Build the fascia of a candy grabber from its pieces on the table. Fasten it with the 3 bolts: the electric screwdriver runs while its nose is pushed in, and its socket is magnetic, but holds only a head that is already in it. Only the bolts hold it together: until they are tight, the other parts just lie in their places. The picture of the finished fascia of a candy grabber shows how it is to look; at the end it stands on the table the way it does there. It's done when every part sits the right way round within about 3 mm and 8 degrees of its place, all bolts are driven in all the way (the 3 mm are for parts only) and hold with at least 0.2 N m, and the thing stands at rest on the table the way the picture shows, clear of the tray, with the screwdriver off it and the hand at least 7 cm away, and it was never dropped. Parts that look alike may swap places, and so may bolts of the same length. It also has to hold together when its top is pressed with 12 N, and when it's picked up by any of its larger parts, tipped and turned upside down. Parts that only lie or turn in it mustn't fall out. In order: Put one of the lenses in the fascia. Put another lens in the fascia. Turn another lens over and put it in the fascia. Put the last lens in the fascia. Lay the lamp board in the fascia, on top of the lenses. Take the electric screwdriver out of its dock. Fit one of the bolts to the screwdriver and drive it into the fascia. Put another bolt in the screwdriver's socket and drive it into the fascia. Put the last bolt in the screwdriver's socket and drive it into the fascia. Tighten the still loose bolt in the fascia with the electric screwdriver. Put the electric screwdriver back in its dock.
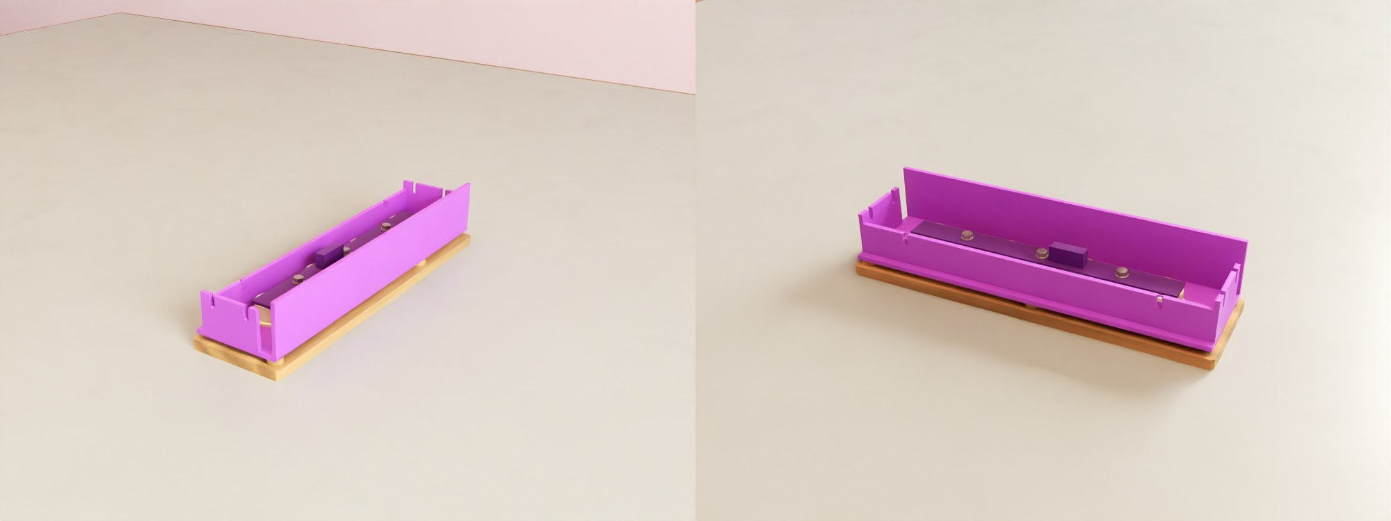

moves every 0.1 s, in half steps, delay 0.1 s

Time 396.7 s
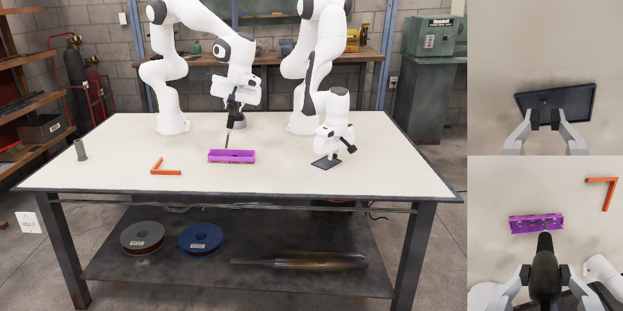C526 R490608578488599504402487518035e421514664 L595667569500600500414500449014e590521626

R452430456491504455500
R464448464491502465500
R474466471492502475500
R487490483495502487500
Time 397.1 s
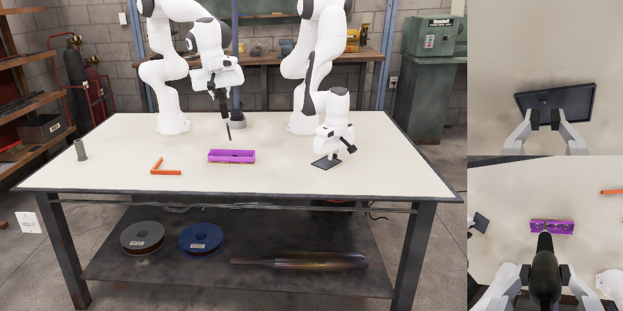C526 R481595570519598497404519518035e415511672 L595667569500600500414500449014e590521626

R496500491499500494500
R502506500
hold
hold
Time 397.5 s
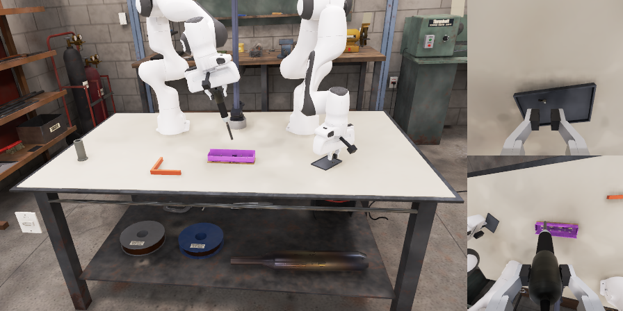C526 R480595568523597496405523519035e415511671 L595667569500600500414500449014e590521626

R500498500500500498500
hold
hold
hold
hold
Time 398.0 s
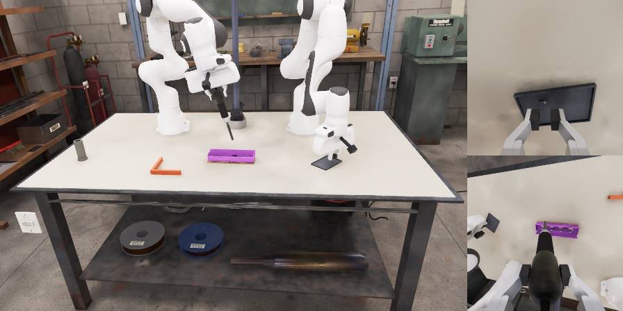C526 R480595568524597496405524518035e414511671 L595667569500600500414500449014e590521626

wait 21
L500504500
L501508498
L501510498
L500510500
L498510500
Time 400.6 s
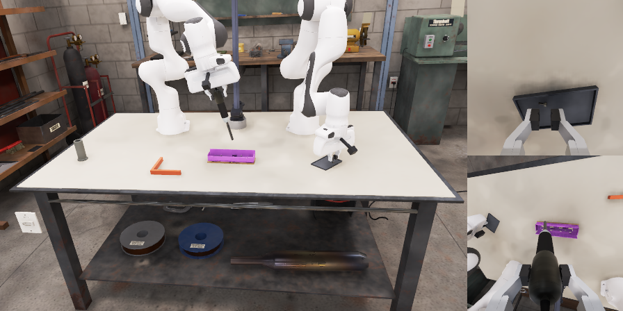C526 R480595568524597496405524518035e414511671 L595669569500600500414500449014e590522624

L500510500
L500506500
L500504500
hold
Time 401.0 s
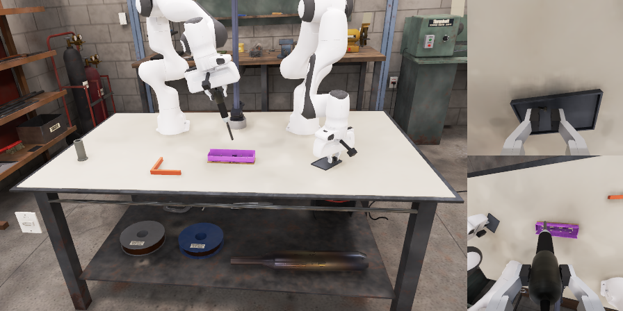C526 R480595568524597496405524518035e414511671 L595670569500600500414500449014e591523622

L500504500
L500504500
L500504500
L500502500
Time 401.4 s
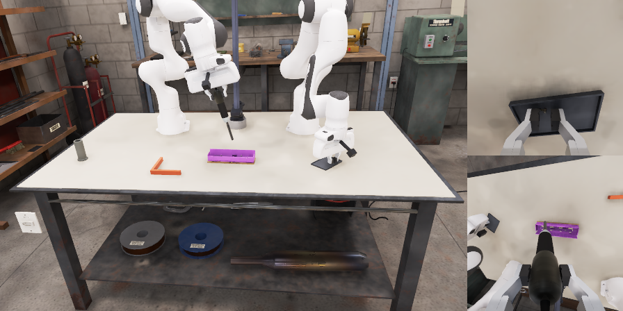C526 R480595568524597496405524518035e414511671 L595671569500600500414500449014e591523622

hold
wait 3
L500500500500500500497
hold
hold
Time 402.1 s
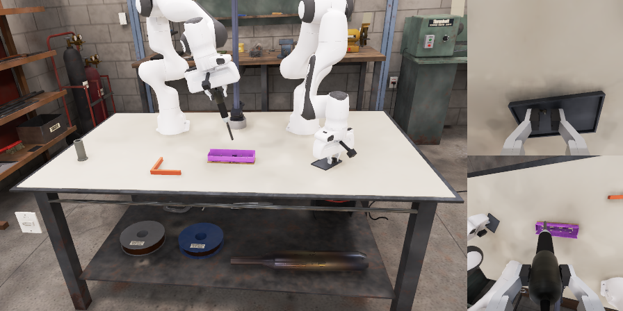C526 R480595568524597496405524518035e414511671 L595671569500600500414500449011e591523621

L500500500500500500497
hold
L500500500500500500497
hold
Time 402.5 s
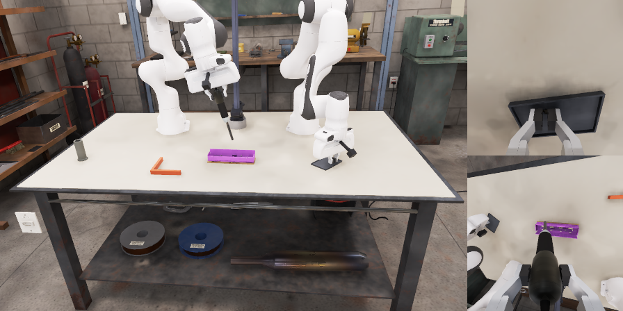C526 R480595568524597496405524518035e414511671 L595671569500600500414500449003e591523622

hold
hold
hold
L500502500500500500507
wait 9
L500500500500500500490
L500498500
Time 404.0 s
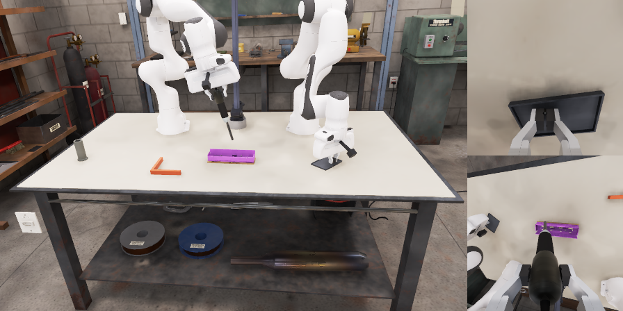C526 R480595568524597496405524518035e414511671 L595671569500600500414500449003e591523622

L498494500500504500500
L497492503500512500500
L494492508500520500500
L488494511500528500500
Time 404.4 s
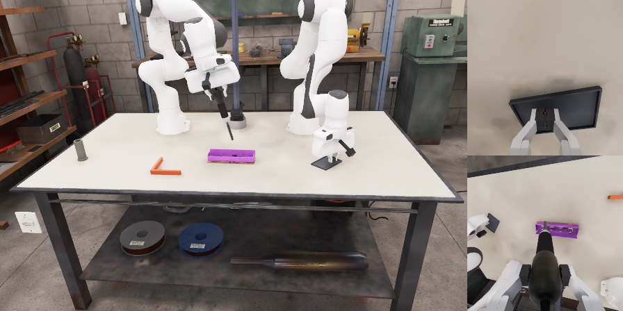C526 R480595568524597496405524518035e414511671 L594670570500600500409500459002e591522623

L488496509500528500500
L491500506500522500500
L495502505500514500500
L497504503
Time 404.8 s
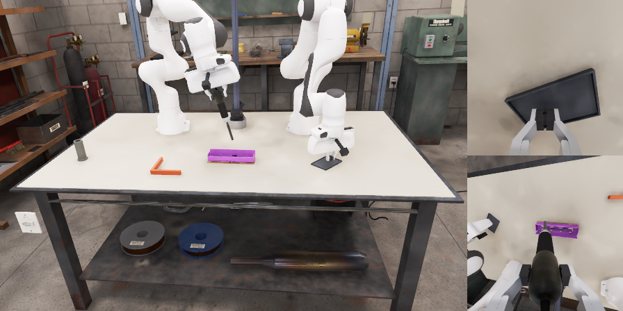C526 R480595568524597496405524518035e414511671 L593669572500600500404500473002e591522624

L500506502
L500506500
L500504500
L500504500
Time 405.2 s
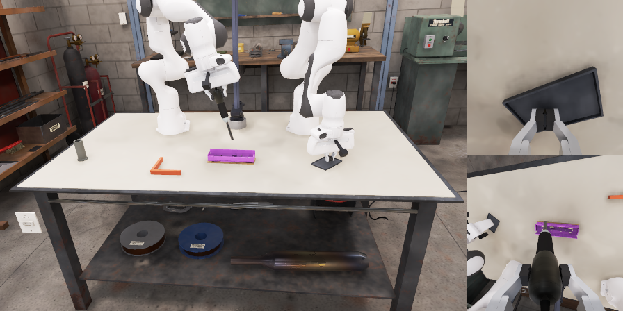C526 R480595568524597496405524518035e414511671 L592671572500600500404500473002e591522623

hold
hold
L500500500500500500515
L500500500500500500511
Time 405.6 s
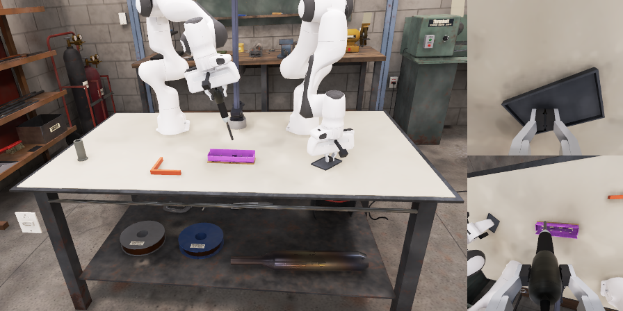C526 R480595568524597496405524518035e414511671 L593671572500600500404500473014e591523623

hold
hold
hold
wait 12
L500496500
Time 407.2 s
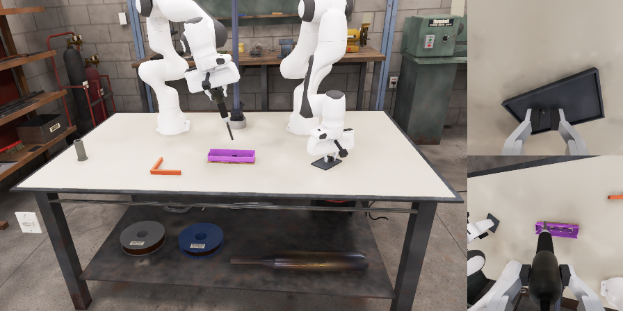C526 R480595568524597496405524518035e414511671 L593671572500600500404500473013e591523623

L500494500
L500490500500492500500
L500486500500482500496
L502486500500468500500e501490514
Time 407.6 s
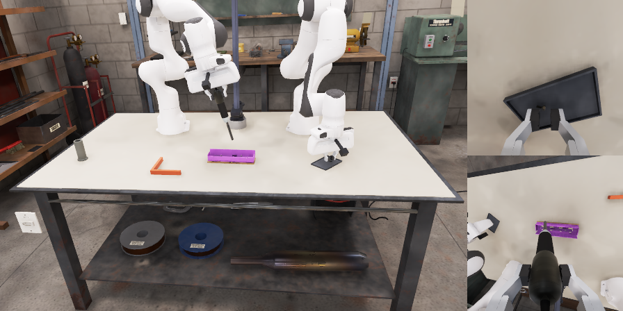C526 R480595568524597496405524518035e414511671 L592668572500600500407500464013e590521625

L502488501500456500500
L505492503500448500500
L504494501500444502500
L506496500500440502500
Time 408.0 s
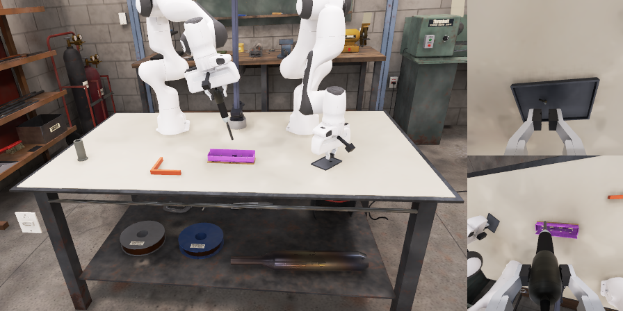C526 R480595568524597496405524518035e414511671 L593667572500600500428500430009e589520627

L504494501500438500500
L504494501502440500500
L504492501500440500500
L504492501500440498500
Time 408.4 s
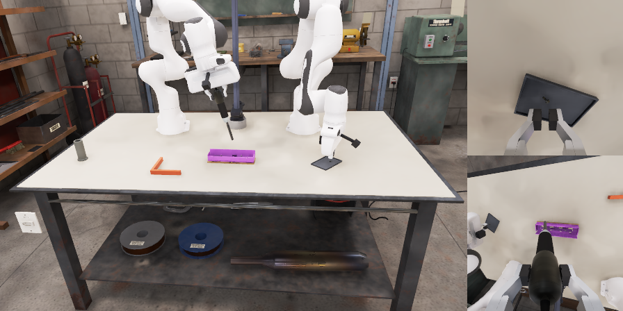C526 R480595568524597496405524518035e414511671 L594665573500600500468500405009e586519628

L504494501500440498500
L504496499500442500500
L504498501500444500500
L502502501502452500500
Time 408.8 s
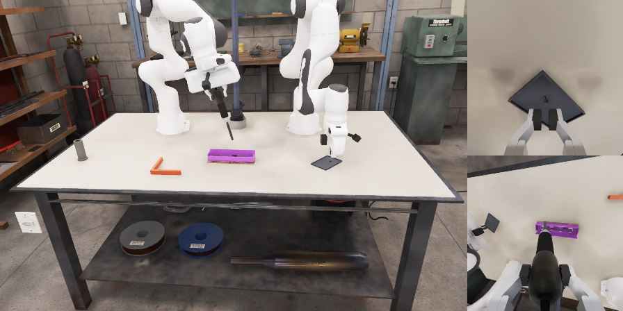C526 R480595568524597496405524518035e414511671 L595665573500600500511500401009e583519628

L502506501502464500500
L502508501500476500500
L500510502500488500500
L500508502500496500500
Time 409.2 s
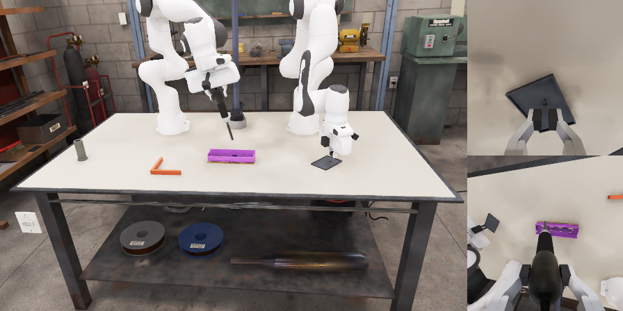C526 R480595568524597496405524518035e414511671 L595666573500600501527501404009e582520627

hold
hold
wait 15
L500502500
L500508500
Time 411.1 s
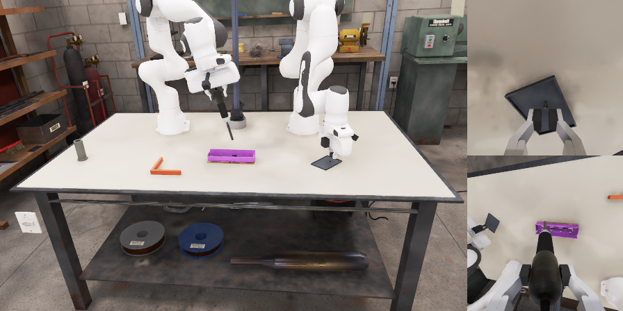C526 R480595568524597496405524519035e414511671 L595667573500600501527501404009e582520626

L502514500
L502516501
L502514501
L500512500
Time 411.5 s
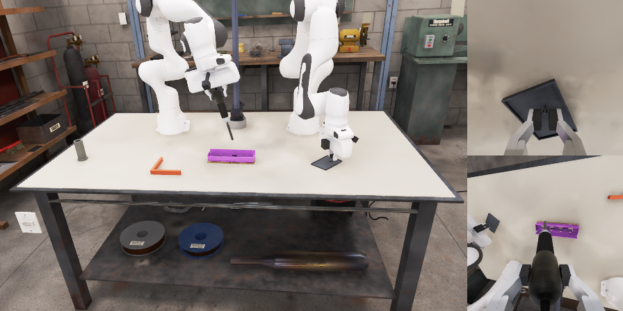C526 R480595568524597496405524518035e414511671 L596670573500600501527501404009e583522623

L502510500
L502506500
L500504500
hold
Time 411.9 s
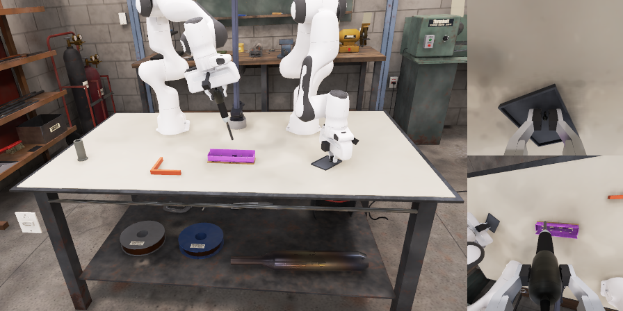C526 R480595568524597496405524518035e414511671 L596671573500600501527500404009e584523621

L500504500
hold
L500504500
hold
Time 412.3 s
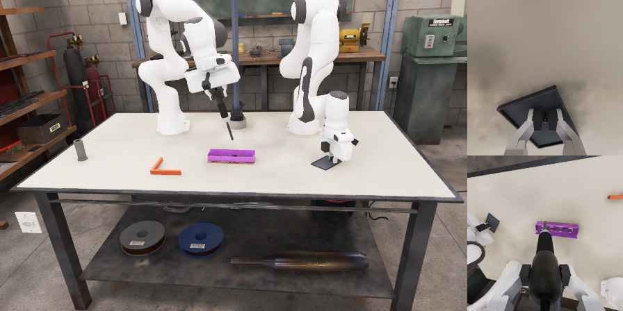C526 R480595568524597496405524518035e414511671 L596672573500600501527501404009e584523621

hold
hold
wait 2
L500498500500500500497
hold
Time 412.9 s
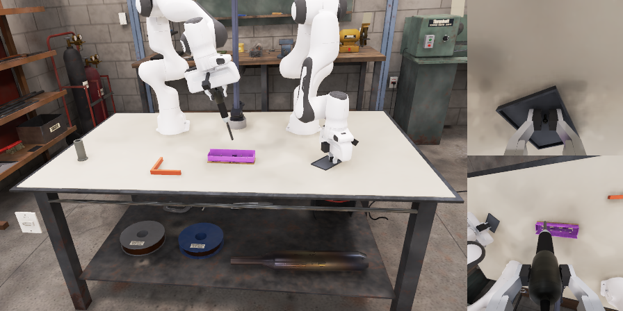C526 R480595568524597496405524518035e414511671 L596672573500600501527501404009e584523621

hold
L500502500500500500497
hold
hold
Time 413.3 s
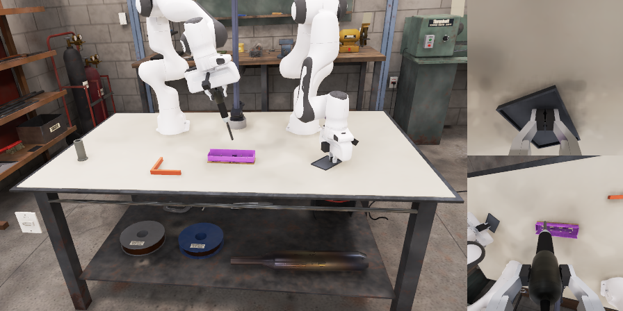C526 R480595568524597496405524518035e414511671 L596672573500600500527500404002e584523621

L500500500500500500507
hold
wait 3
L500502500500500500507
hold
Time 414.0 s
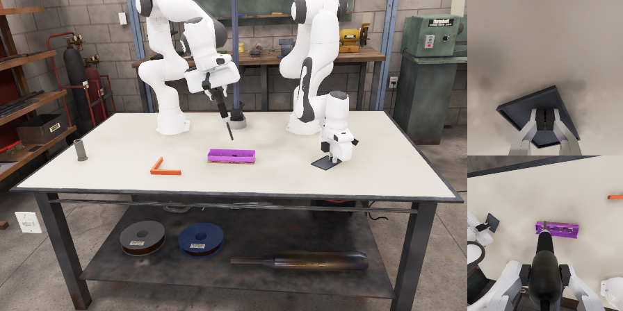C526 R480595568524597496405524518035e414511671 L596672573500600500527500404002e584523621

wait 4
L500500500500500500490
L500492502
L499482502
L494468500500500502500
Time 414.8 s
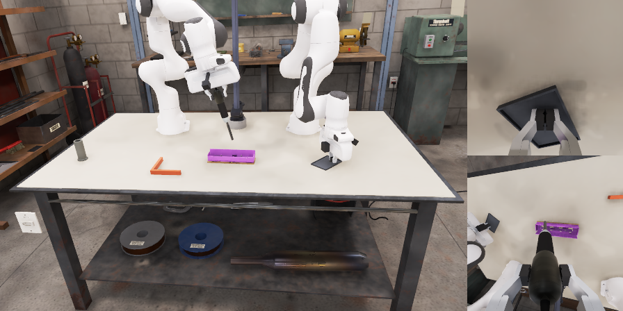C526 R480595568524597496405524518035e414511671 L596670573500600500527500404002e583522623

L485458498499500504500
L468454489497502511500
L448456482496506517500
L424466476496508526500
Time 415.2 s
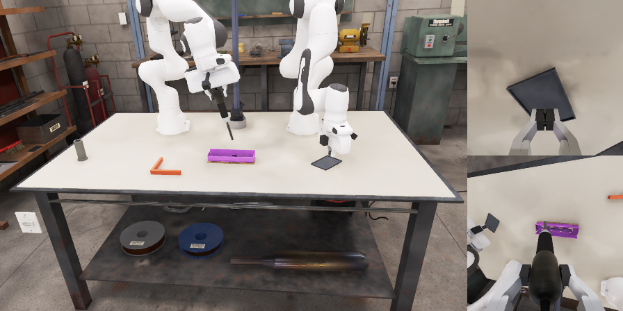C526 R480595568524597496405524519035e414511671 L591662572494600499526500403002e583517632

L404478472494510532500
L392486473492512535500
L390486474493510537500
L391486478495510538500
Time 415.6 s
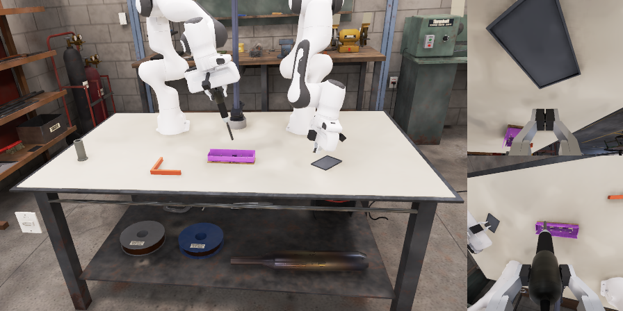C526 R480595568524597496405524518035e414511671 L568657566469595495517500402002e582516632

L392486482496512540500
L392486488496512542500
L391486492496512542500
L392484496497512544500
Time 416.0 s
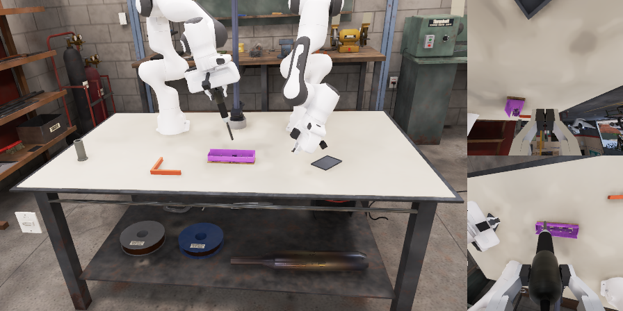C526 R480595568524597496405524519035e414511671 L544654563442582496508501400002e582518629

L392480496497512546500
L391480500498512548500
L390480505500514549500e520530456
L395482508501514553500
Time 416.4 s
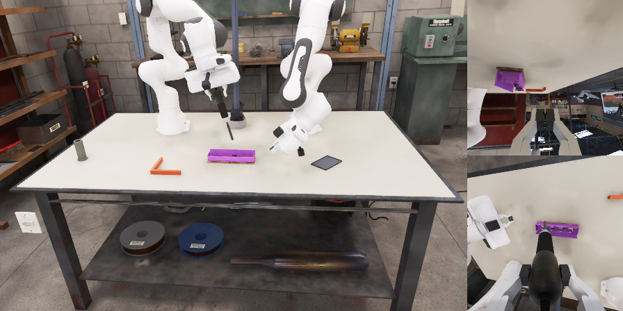C526 R480595568524597496405524518035e414511671 L524650563421562500500500400002e584523622

L400484511503514553500
L408488513503512547500
L417494513503510538500
L431498511502506524500
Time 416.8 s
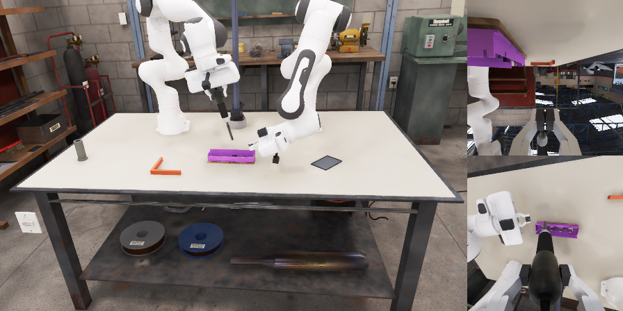C526 R480595568524597496405524518035e414511671 L501647565405528511489500401002e587532610

L445500510501504512500
L462502505
L474504504500500502500
L486502501
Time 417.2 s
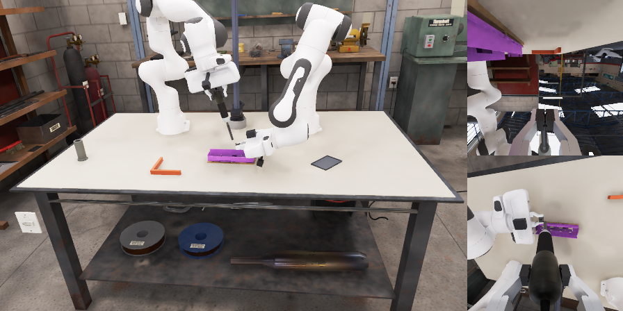C526 R480595568524597496405524518035e414511671 L492647567403523512487500401002e585536607

hold
hold
hold
hold
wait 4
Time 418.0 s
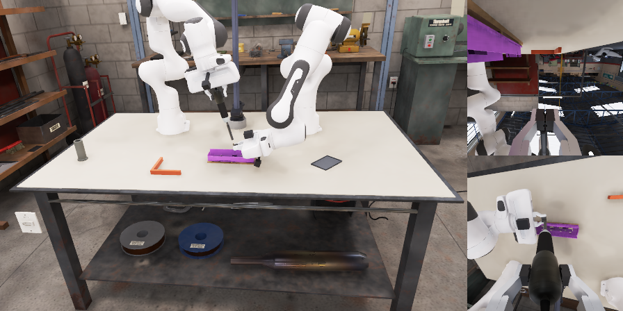C526 R480595568524597496405524519035e414511671 L491647567403523512487500401002e585536607

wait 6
R500502498
R500508498
R500512498
R500514498
R501510498
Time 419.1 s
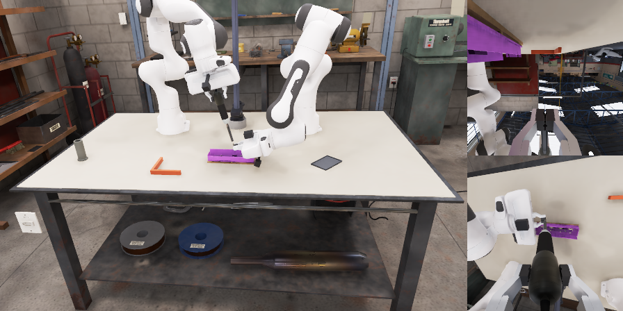C526 R480598568524597496405524519035e415511670 L491647567403523512488500401002e585536607

R502508500
R502504500 L500498500
R500504500
hold
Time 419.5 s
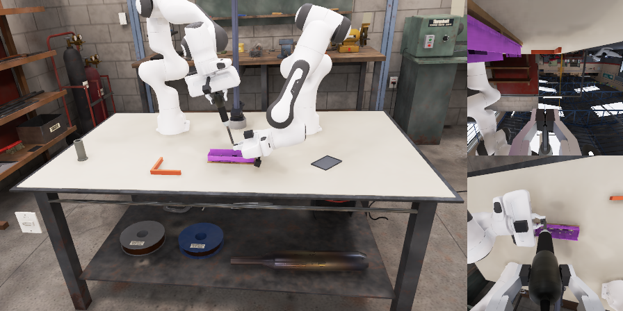C526 R480600567524597496405524518035e415512669 L491647567403523512488500401002e585536607

R502500500 L500500500
R504500499
R506500499
R512498497500500506500
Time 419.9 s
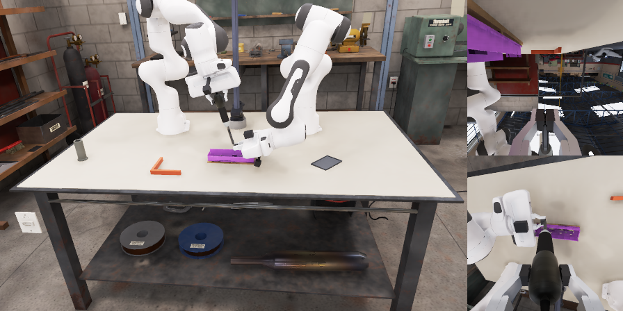C526 R480600567523597496405524519035e415512669 L492647567403523512488500401002e585536607

R522496497500500510500
R530494497500500516500
R536496495501500520500
R538498495501500520500
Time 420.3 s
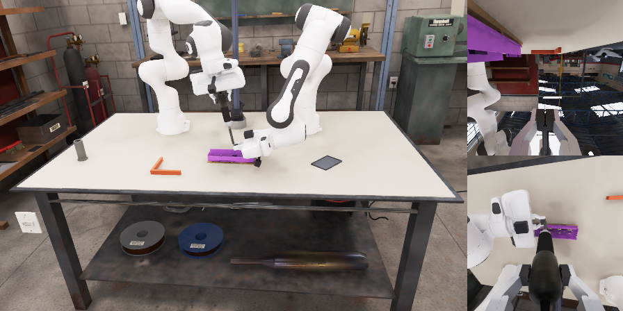C526 R485599567513599498403513519035e419514664 L491647567403523512488500401002e585536607

R536500495500500518500
R524504496499500513500
R512510497
R501512498
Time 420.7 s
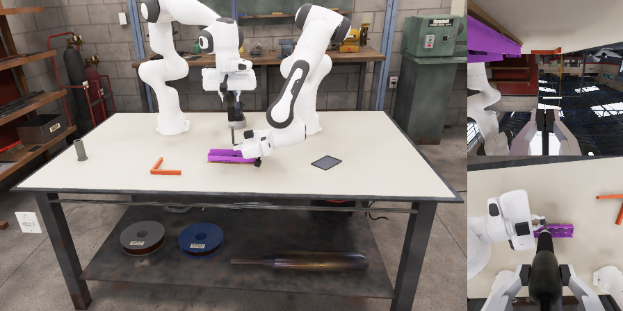C526 R492599566499600499402499519035e423517660 L492647567403523512488500401002e585536607

R498512499
R492510500497500495500
R484510502497500488500
R476508502496500484500
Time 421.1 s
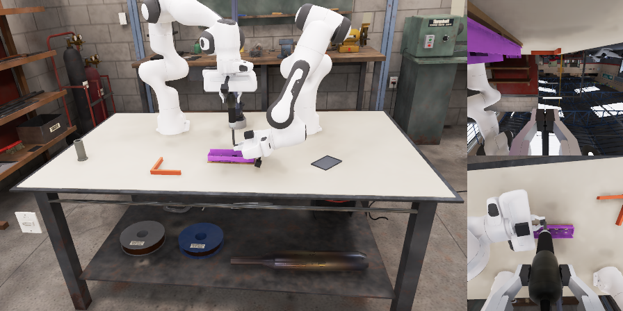C526 R491600566502600499402502519035e421516661 L492648567403523512488500401002e585536607

R472506503496502483500
R478502503497502486500
R484500502498500490500
R492500502
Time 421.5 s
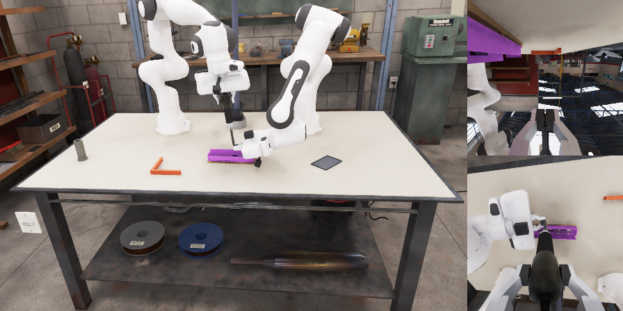C526 R486600566512599497403513519035e418514665 L492647567403523512487500401002e585536607

R496498501
hold
hold
hold
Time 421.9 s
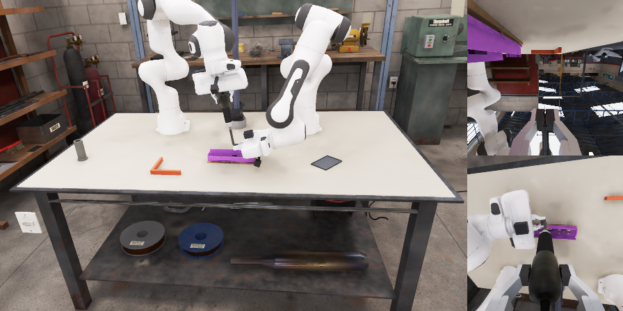C526 R485600566514599497403514519035e418513665 L491647567403523512487500401002e585536607

R500500500
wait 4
L500500500500500500516
hold
hold
hold
L502500500
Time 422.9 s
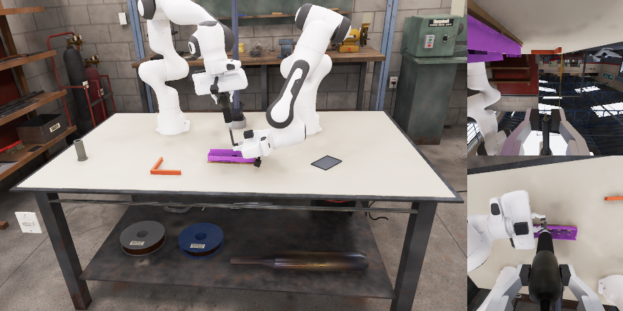C526 R485600566514599497403514519035e418513665 L491647567403523512487500401018e585536607

L510500500
L522500499
L540500494
L552498493
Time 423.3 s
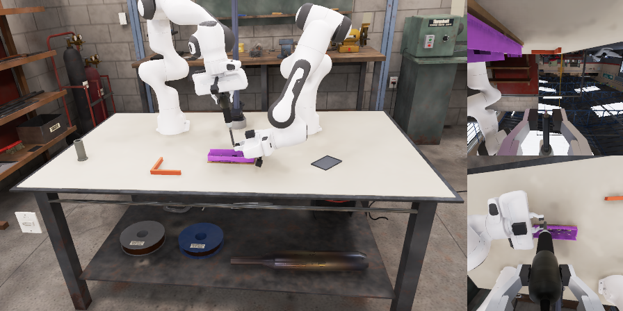C526 R485600566514599497403514519035e418513665 L496647567403523512488500401018e587535608

L548498494
L534500496
L516500498
R500498500
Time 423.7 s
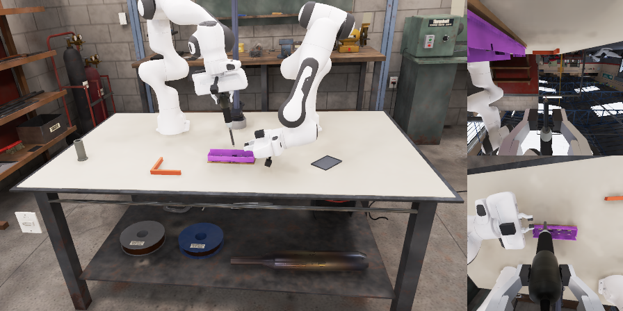C526 R485600566514599497403514519035e418513665 L503647566403523512488500401018e589534609

L500500500
hold
hold
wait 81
R499500502 L506500500498502499500
